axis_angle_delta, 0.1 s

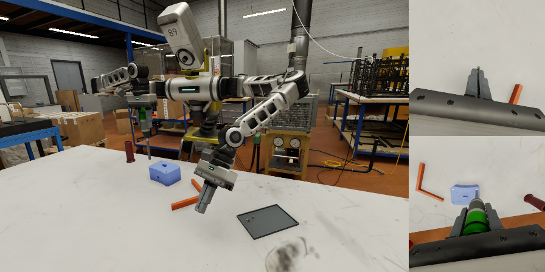R 366 -65 246, 1 0 -100, 3 -100 0, 35. L 553 277 80, 54 -22 -81, -35 -94 2, 2. Base. Camera 934 491 406, -86 -44 -28, -44 90 -5

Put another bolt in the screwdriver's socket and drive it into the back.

right position: -0.1 0.7 0.1; rotation: -0.66 -0.60 0.45 0.1; gripper: 2.4
left position: -0.5 -2.8 0.1; rotation: -0.21 -0.40 -0.89 14.0; gripper: 0.0
